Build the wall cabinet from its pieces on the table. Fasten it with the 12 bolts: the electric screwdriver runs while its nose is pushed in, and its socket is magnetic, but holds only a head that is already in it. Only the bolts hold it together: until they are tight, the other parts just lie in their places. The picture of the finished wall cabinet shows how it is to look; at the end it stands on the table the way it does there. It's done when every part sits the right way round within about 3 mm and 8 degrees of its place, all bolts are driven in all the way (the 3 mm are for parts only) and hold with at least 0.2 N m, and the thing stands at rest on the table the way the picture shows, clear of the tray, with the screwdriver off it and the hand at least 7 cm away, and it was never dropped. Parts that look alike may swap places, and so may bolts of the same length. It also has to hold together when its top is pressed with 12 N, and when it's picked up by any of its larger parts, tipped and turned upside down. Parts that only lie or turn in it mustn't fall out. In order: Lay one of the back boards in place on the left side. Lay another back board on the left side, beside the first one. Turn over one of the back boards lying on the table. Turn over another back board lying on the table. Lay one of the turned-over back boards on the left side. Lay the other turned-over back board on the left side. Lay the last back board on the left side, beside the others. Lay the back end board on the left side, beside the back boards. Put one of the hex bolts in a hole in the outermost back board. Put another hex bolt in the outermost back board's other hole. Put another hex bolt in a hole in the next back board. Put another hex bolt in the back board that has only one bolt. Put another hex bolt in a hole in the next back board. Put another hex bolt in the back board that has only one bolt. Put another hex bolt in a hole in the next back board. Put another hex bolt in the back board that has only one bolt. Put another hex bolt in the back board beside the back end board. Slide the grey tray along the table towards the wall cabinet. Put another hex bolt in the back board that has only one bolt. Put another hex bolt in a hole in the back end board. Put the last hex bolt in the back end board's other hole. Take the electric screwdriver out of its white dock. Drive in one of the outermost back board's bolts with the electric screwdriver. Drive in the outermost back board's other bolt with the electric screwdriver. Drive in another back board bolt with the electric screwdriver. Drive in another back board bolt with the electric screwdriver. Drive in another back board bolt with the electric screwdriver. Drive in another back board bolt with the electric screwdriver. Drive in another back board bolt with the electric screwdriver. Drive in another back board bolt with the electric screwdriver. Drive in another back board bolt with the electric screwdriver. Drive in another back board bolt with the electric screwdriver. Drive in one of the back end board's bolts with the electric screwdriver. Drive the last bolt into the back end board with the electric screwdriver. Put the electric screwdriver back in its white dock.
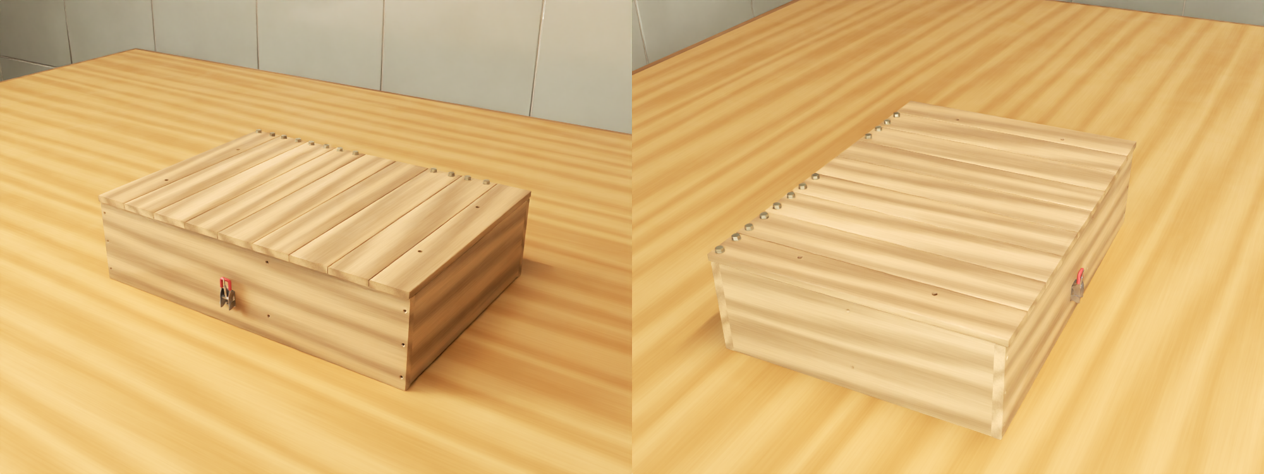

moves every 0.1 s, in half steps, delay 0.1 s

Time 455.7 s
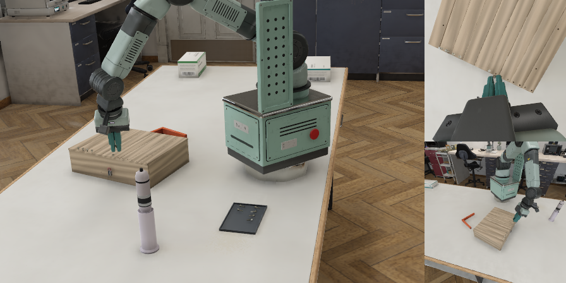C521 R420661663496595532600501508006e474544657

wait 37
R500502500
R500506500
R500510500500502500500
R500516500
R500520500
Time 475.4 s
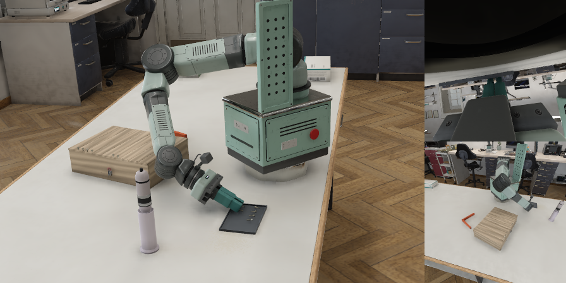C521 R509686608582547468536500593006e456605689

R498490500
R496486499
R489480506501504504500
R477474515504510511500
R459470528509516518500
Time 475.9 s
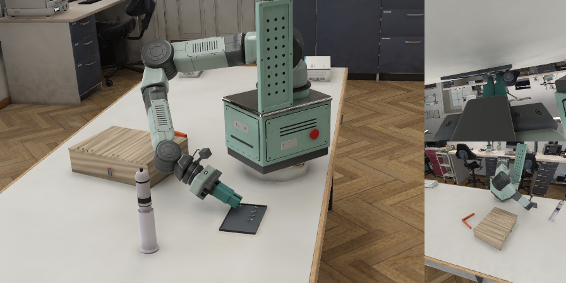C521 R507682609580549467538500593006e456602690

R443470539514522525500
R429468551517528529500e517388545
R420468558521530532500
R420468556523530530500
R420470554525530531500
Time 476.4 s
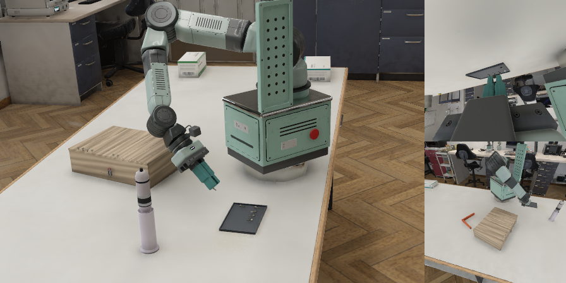C521 R490674621557572460558499581006e460576700

R418470553528530529500
R414468553530530527500e545396475
R413468550530530525500
R415470551532530526500
R413472550537532524500
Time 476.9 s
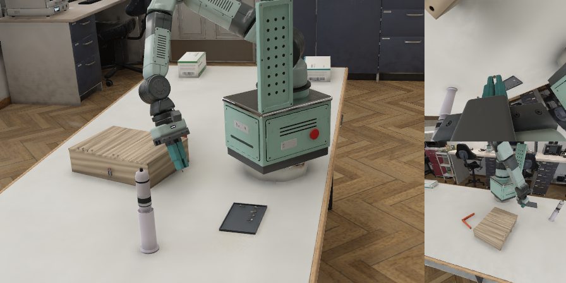C521 R470666634529590468577498564006e470547696

R411472548537532520500
R411470548538532518500
R417472547536530516500
R417474547538530514500
R417478551538530512500e503504436
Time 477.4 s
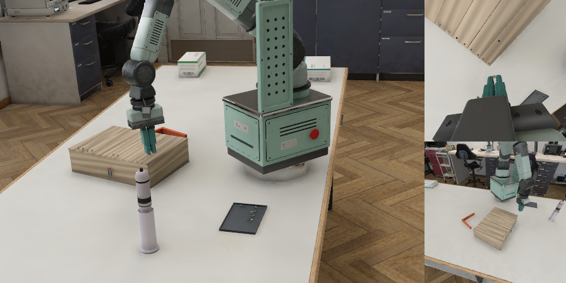C521 R445658648504600498594497535006e480532677

R417484549539528510500
R423494546537528508500
R439508537532522505500
R457520527522516502500
R475526516514508500500
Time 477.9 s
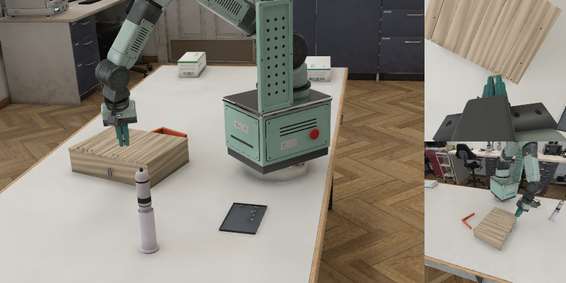C521 R427655659500596526599497512006e477537662

R491526507
R498520502502500500500
R500514500
R500508500
hold
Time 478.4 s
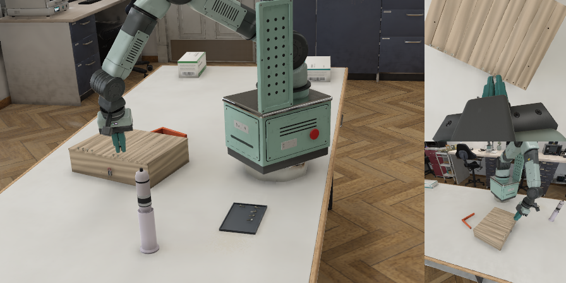C521 R423661661501595533600496508006e474543659

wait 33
R500502500
R500506500500502502500
R500512500
R500520500
R500522498500500502500
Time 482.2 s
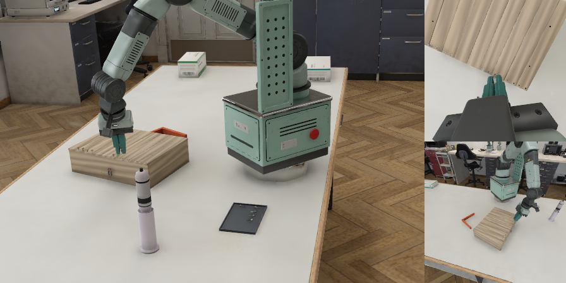C521 R424662661500595532600497507006e473544658

R500518498
R500510500
R500504500
R500502500
hold
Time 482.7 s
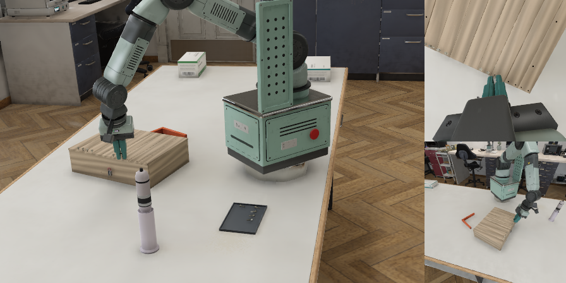C521 R424666661500595532600498507006e472546657

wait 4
R500500500502500500500
R500502500504500501500
R500502500504500501500
hold
R502500500502500500500
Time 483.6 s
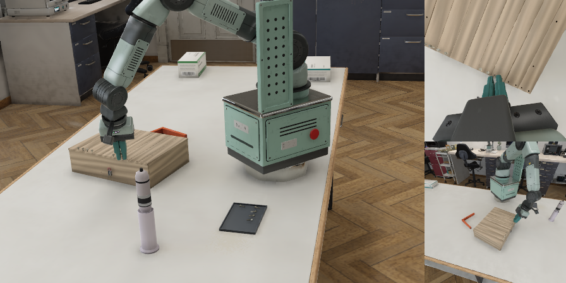C521 R424667661499594534600498507006e472547656

hold
R500500500
hold
hold
hold
R500500500498500502500
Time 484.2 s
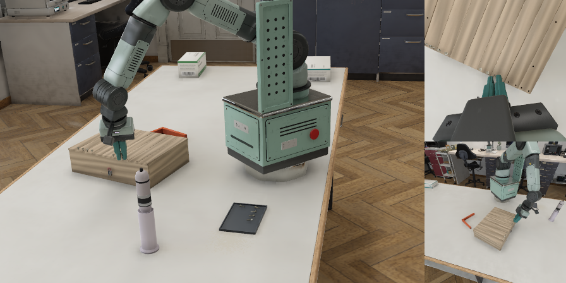C521 R424667661499594535600498507006e472547655

R500500502496500501500
R500498502496500501500
R500498500496500501500
hold
hold
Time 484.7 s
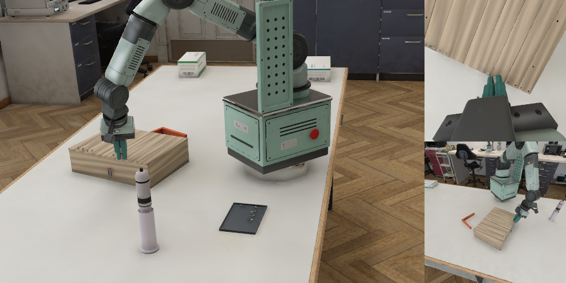C521 R424666661498595532600500507006e472546657

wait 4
R500502500502500500500
R500502500502500498500
R500502500
R500504500
R500506500
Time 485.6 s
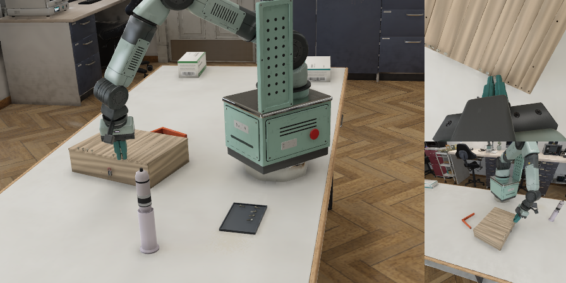C521 R424667661499595533600499507006e472546657

hold
R500504500
R500504500
R500504500
hold
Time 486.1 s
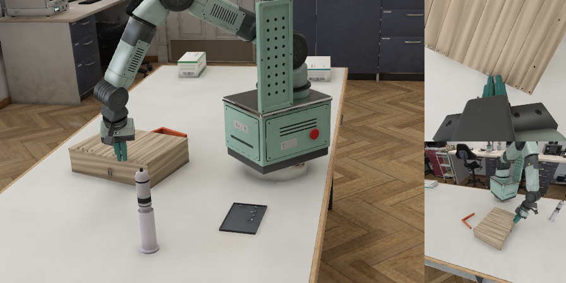C521 R424668661499595533600499507006e472547656

hold
hold
hold
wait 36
R500500500500500500514
R500500500500500500504
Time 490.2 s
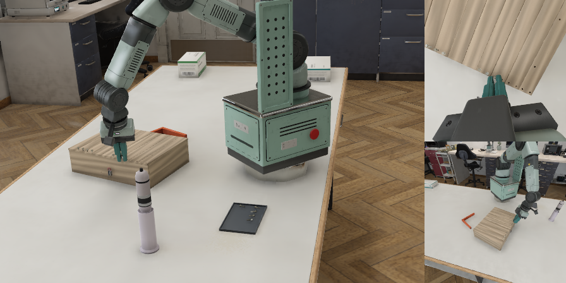C521 R424668661499595533600499507006e472547656

hold
hold
R500500500
R500496500
R500492500
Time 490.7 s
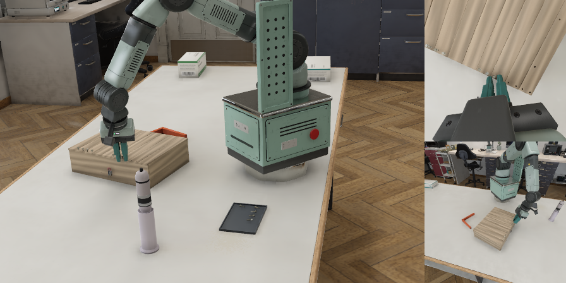C521 R424668661499595533600499507010e472547656

R500488500
R502480498
R507470493496498499500
R521466485490492498518
R540472476483484495500
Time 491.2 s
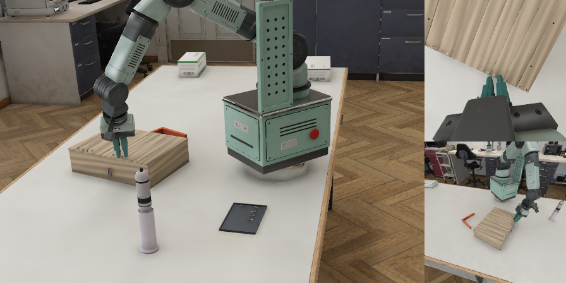C521 R424664660499595532600499507010e474544657

R558486467473478493500e520458552
R576500456465472490500
R589510452462470486500
R600514448460468483500
R602516446459466481500
